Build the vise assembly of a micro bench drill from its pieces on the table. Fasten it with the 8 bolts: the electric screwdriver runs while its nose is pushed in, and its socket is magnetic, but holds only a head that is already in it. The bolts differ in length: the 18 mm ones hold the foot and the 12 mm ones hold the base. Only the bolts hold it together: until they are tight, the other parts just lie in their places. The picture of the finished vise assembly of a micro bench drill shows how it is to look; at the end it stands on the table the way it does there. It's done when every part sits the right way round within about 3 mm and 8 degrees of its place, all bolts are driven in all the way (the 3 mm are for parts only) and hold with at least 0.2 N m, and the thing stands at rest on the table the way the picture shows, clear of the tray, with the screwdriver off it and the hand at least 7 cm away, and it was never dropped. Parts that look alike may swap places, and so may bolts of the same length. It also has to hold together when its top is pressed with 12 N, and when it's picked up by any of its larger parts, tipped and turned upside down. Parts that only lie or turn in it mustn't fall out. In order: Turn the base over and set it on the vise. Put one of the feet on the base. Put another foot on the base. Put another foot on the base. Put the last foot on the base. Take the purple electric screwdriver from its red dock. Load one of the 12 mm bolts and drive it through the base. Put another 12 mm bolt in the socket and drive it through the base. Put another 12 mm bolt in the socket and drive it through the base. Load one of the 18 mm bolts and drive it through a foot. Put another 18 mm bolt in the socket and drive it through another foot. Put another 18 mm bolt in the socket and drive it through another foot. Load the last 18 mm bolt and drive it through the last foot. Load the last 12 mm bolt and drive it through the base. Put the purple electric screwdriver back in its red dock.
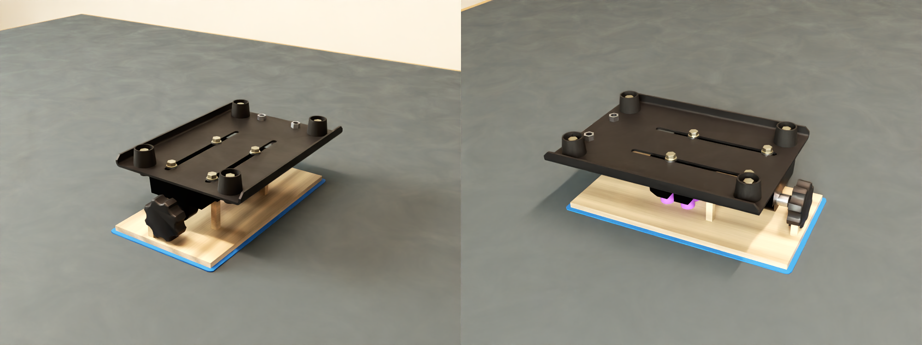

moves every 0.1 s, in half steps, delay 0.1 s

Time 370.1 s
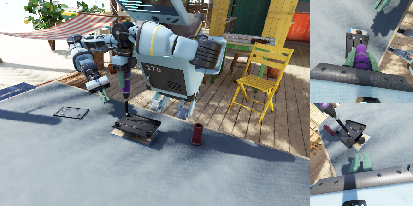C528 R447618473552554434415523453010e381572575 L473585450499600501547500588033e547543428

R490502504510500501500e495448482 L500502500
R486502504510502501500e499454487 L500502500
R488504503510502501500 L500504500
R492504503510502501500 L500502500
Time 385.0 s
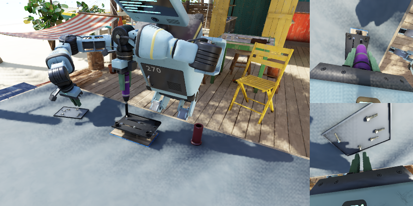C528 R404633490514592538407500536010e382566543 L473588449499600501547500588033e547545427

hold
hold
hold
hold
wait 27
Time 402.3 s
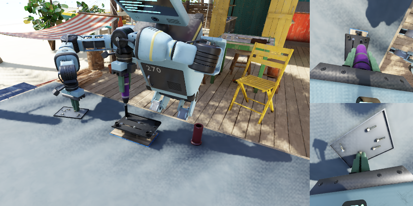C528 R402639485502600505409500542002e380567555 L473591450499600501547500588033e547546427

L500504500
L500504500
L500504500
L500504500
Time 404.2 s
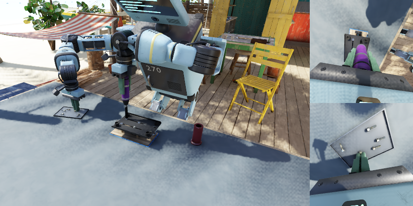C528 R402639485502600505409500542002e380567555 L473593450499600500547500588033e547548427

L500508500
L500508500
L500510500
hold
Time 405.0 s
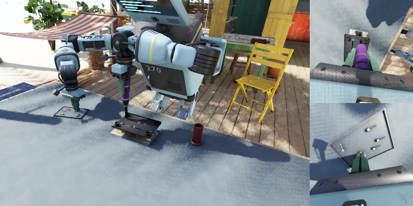C528 R402639485502600505409500542002e380567555 L473594450499600500547500588033e547548427

hold
hold
hold
L500508500
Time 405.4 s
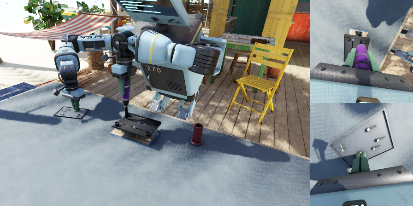C528 R402639485502600505409500542002e380567555 L473594450499600500547500588033e546548427

L500510500
hold
hold
hold
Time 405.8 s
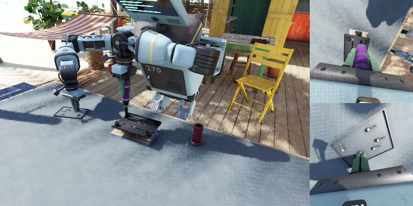C528 R402639485502600505409500542002e380567555 L473594450499600500547500588033e546548427

hold
L500510500
hold
hold
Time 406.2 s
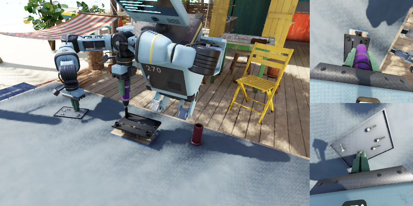C528 R402639485502600505409500542002e380567555 L473594450499600500547500588033e546548427

hold
L500510500
hold
hold
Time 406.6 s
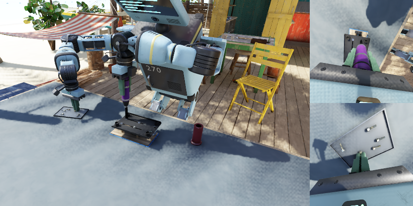C528 R402639485502600505409500542002e380567555 L473594450499600500547500588033e547549427

hold
L500510500
hold
hold
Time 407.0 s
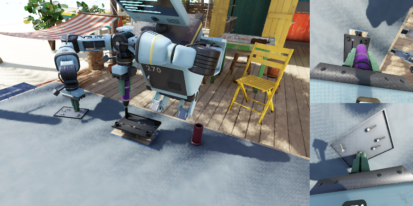C528 R402639485502600505409500542002e380567555 L473595450499600500547500588033e547549427

hold
hold
hold
Le462658503
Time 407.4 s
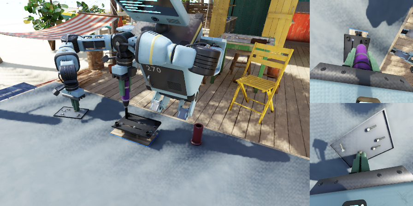C528 R402639485502600505409500542002e380567555 L473595450499600500547500588033e547549427

hold
L500510496
L500512496
L500508500
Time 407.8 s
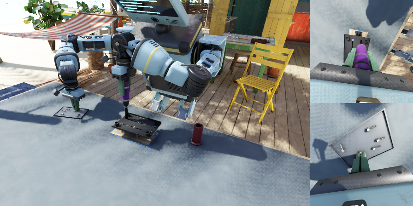C528 R402639485502600505409500542002e380568555 L473595450499600501547500588033e541568427

hold
L500510500
hold
hold
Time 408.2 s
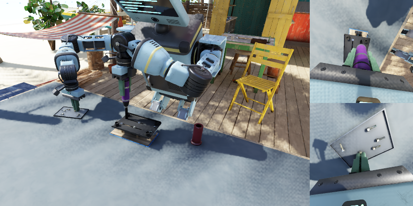C528 R402639485502600505409500542002e380568555 L473595450499600500547500588033e542568427

hold
hold
hold
Le496524505
hold
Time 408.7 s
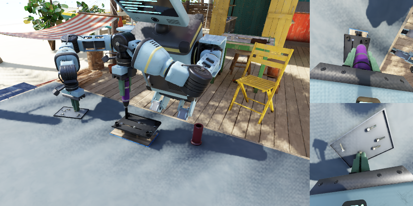C528 R402639485502600505409500542002e380568555 L473595450499600500547500588033e542568427

hold
hold
hold
hold
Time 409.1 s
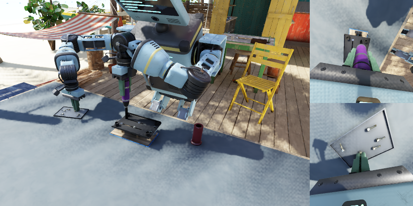C528 R402639485502600505409500542002e380567555 L473595450499600500547500588033e541570428

hold
hold
hold
hold
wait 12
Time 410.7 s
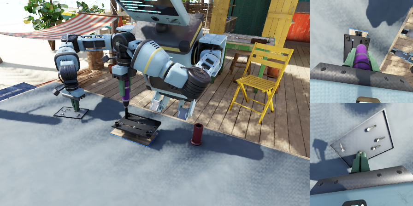C528 R402639485502600505409500542002e380567555 L473595450499600500547500588033e541570428

hold
hold
hold
hold
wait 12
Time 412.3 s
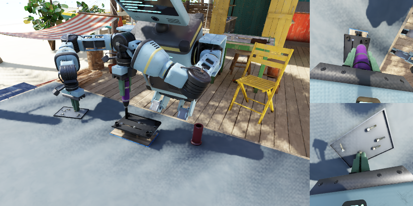C528 R402639485502600505409500542002e380567555 L473595450499600500547500588033e541570428

hold
hold
hold
hold
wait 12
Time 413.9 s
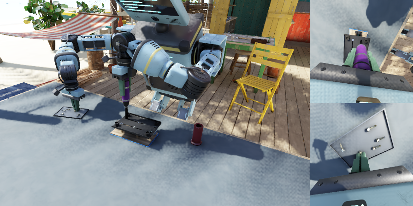C528 R402639485502600505409500542002e380567555 L473595450499600500547500588033e541570428

hold
hold
hold
hold
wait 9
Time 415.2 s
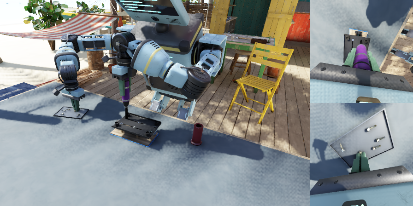C528 R402639485502600505409500542002e380567555 L473595450499600500547500588033e541570428

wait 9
R499484498500498500500 L500490500e505480497
R502460499 L501466502e508446495
R525450491486488492500 L499448506e505430497
R558456480465472482500 L493440511e496428505
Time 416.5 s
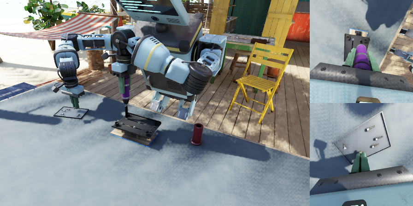C528 R403634485503600503408501540002e380565555 L473590450499600501547500588033e542565427

R579466472450462477500 L482448521e486436511
R586474465443460477500e500514549 L472458527501500502500e480440517
R590482467441460481500 L467472535e478448521
R590474462436460484500e502510541 L464470537e478436526
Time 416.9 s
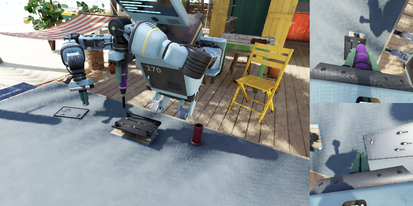C528 R420626478522593470404525508002e380567564 L468580455498600501547500588033e539551429

R593478467433462488500 L467480537501500502500e474456526
R589472465429466493500 L467474535
R583478471434472497500 L475484528
R574474475440478498500 L479484520
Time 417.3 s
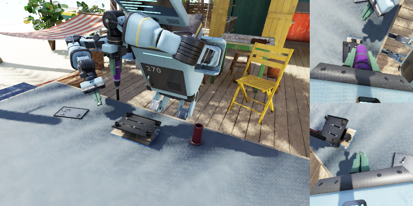C528 R440621471540568438408525469002e380571571 L461576463498600502547500588033e533542435

R569478478443482500500 L485492514501500502500
R562480482449486501500
R554482485456488502500
R540486489465492501500
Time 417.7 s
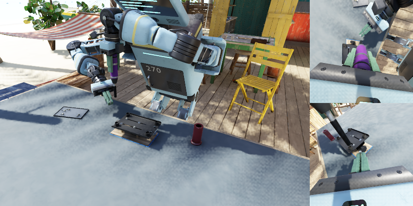C528 R454616466549540422414508450002e381580570 L459575465497600502547500588033e530540437

R526490493475496502500
R512496497487500501500
hold
R500500500
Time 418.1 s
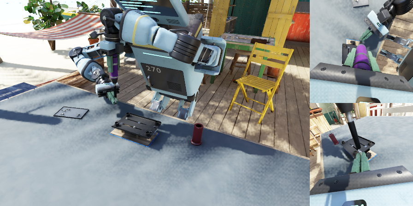C528 R459615465550528418415499448002e384590570 L459575465497600502547500588033e530540437

hold
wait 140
L500504500
L500508500
L500512500
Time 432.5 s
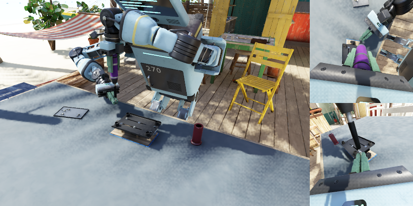C528 R459615465550528418415499448002e384590570 L459575465497600502547500588033e530541437

R500498500 L500510500
L501508502
L501504502
L500504500
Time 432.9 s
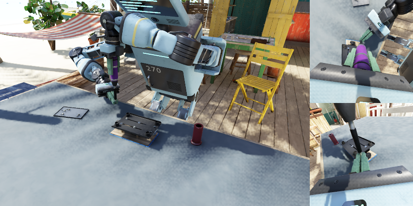C528 R459615465550528418415499448002e384590570 L459578465497600502547499588033e530542437

L500506500
L500506500
L500508500
L500510500
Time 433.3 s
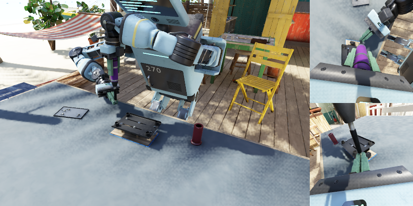C528 R459615465550529418415499448002e384590570 L459578465497600502547500588033e530543437

L500510500
hold
hold
hold
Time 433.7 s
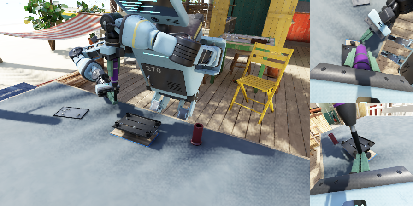C528 R459615465550528418415499448002e384590570 L459579465497600502547500588033e530543436

hold
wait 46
R500498500499500498514
R500498500499500498508
L499502503
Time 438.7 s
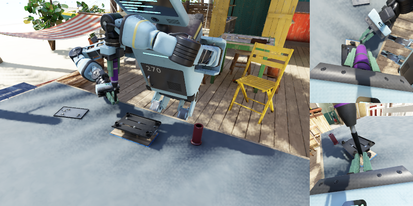C528 R459615465550528418415499447016e384590570 L459580465497600502547500588033e530543436

R500502500500500500500 L500496500
L500494500
hold
L500494500
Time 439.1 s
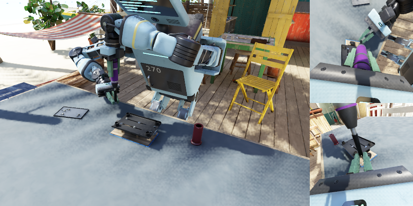C528 R459614465550528418415499447011e384590570 L459580465497600502547500588033e530544436

hold
L502496499
L511492484
R498500504 L526488467e530492484
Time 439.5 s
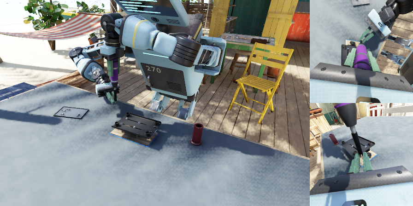C528 R459615465550528418415500447010e384590570 L459579465497600502547500588033e530543436

R487500517503502498500 L546496457
R476502529511504491500 L563506453
R472506523527512476500 L571514451
R472508508543520463500 L572514450499500498500e580500469
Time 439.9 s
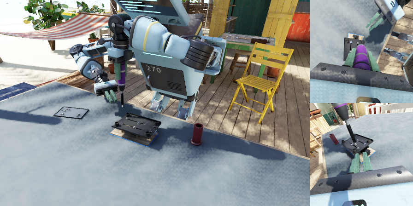C528 R455615469550530419414508450010e384587575 L470580455496600502547500588033e540544430

R473510498552524458500 L571512451e582484477
R471512499552528458500 L565512457
R471512499552532458500 L552518467
R471510499550536459500 L537522477
